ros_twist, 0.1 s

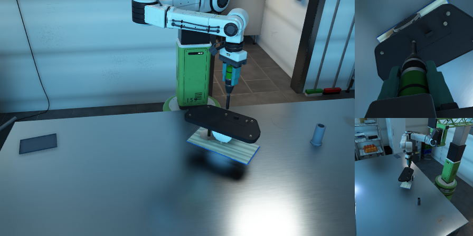R 673 0 294, 0 0 -100, 87 49 0, 36. Base. Camera 1739 -353 844, -83 12 -55, 14 99 0

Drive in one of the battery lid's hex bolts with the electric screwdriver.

twist: {linear: {x: 0.004, y: -0.009, z: -0.049}, angular: {x: 0.00, y: 0.00, z: 0.00}}
gripper: {position: 0.000}
cmd_vel: {linear: {x: 0.000, y: 0.000}, angular: {z: 0.00}}
